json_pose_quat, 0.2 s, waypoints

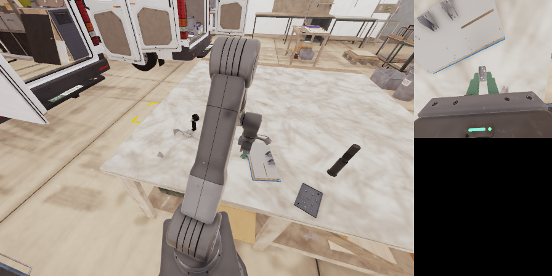R 436 -284 93, 0 0 -100, -86 50 0, 16. Base. Camera -86 -12 736, 73 -10 -68, -13 -99 0
{"arm": {"position": [0.436, -0.284, 0.093], "rotation": [0.000, -0.499, 0.867, 0.003], "gripper": 0.016}, "base": [0.000, 0.000, 0.000]}

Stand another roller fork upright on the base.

{"arm": {"position": [0.432, -0.330, 0.085], "rotation": [-0.003, -0.594, 0.805, 0.000], "gripper": 0.000}}
